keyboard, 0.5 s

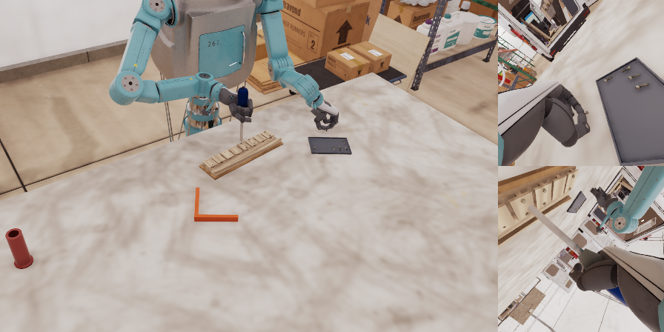R 44 887 1314, 27 4 -96, 96 1 27, 0, tips 37 63 103, 19 34 73, 5 33 72. L 354 1050 1501, -1 100 0, -93 -1 -37, 0, tips 18 -40 106, 19 -53 108, 6 -43 70. Base. Camera 1060, 4 64 77, 100 -6 0

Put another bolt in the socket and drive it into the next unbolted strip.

R> d4 r13 w3 L> a2 r6 s1 k3 e5 j3
